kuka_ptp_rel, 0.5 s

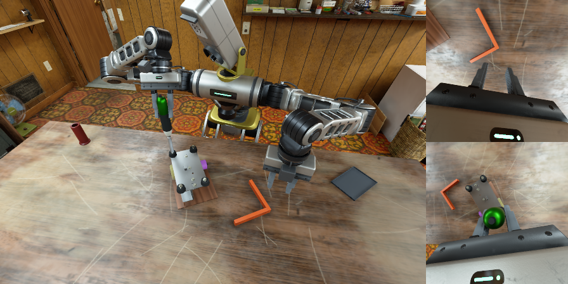R joints 115 37 -67 109 -79 103 -124, 398 -102 282, 41 16 -90, 35 -94 0, 31. L joints 112 52 -90 90 -76 106 -140, 460 280 171, 0 0 -100, 0 100 0, 39. Torso joints 225. Base. Camera 822 219 635, -69 -26 -68, -34 94 -1

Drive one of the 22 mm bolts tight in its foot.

R: PTP_REL {A1 -4.80, A2 -1.54, A3 5.63, A4 0.53, A5 -2.78, A6 3.93, A7 0.91}
R: GRIP(0.5)
L: PTP_REL {A1 -0.14, A2 0.07, A3 -0.05, A4 0.14, A5 -0.08, A6 -0.17, A7 0.03}
SET_torso({t1 1.4})
